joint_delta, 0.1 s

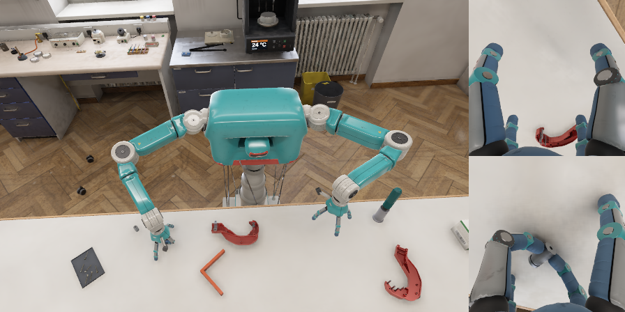R joints 56 76 -77 97 -96 64 -37, 429 -428 767, 0 0 -100, -31 -95 0, 12, tips 0 -14 111, 80 0 120, 0 12 111, -79 0 120. L joints 68 73 -66 118 -91 85 -120, 406 298 910, 0 0 -100, -100 -1 0, 126, tips 0 73 123, 73 0 123, 0 -73 123, -73 0 123. Torso joints 414. Base. Camera 962 -74 1930, -67 -2 -74, 1 100 -4

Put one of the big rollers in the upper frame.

R500500500500501501499488t500510492i495500502m500483485r504500502 Lt500495501i493500502m500507502r506500502 B500500500
